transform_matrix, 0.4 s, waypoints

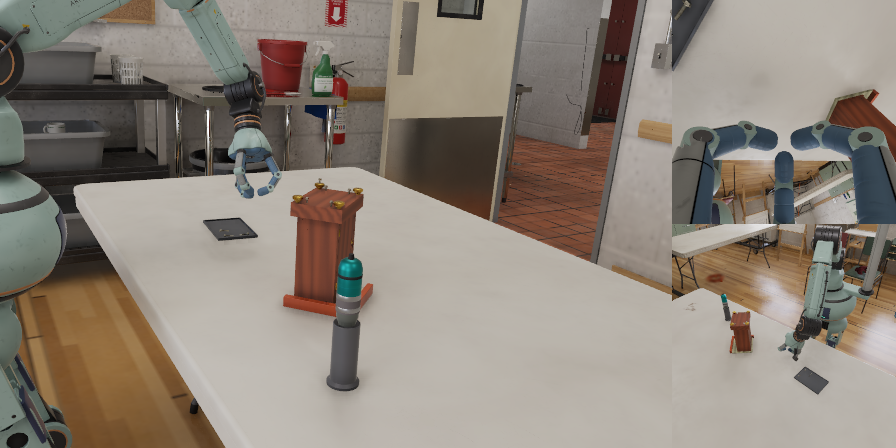R 507 42 127, -11 -51 -85, 17 -85 49, 15, tips 0 -15 132, 13 8 133, -13 8 132. Base. Camera -50 -1214 494, 50 81 -29, 86 -51 6
matrix: 0.980 0.167 -0.111 0.507 0.087 -0.853 -0.514 0.042 -0.181 0.494 -0.850 0.127; gripper: 0.015; thumb: 0.000 -0.015 0.132; index: 0.013 0.008 0.133; middle: -0.013 0.008 0.132
base: 0.000 0.000 0.000

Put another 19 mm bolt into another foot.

matrix: 0.973 -0.189 -0.132 0.496 -0.216 -0.947 -0.236 0.110 -0.081 0.258 -0.963 0.087
